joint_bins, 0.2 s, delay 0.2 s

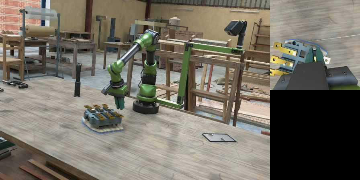R joints -28 30 -29 100 -138 -88 15, 354 46 108, -33 2 -94, -4 100 4, 11. Camera 1481 820 532, -83 -51 -23, -54 83 10

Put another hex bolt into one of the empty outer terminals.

152 147 129 97 152 91 155 0
